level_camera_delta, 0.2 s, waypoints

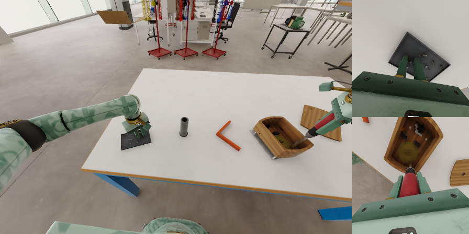R 539 346 264, 0 100 0, 58 0 81, 35. L -184 516 345, 0 100 0, -77 0 -64, 17. Base. Head 6 48. Camera 1298, 0 74 67, 100 0 0

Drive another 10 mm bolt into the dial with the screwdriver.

R500506500499500500490 L500504500500500500500
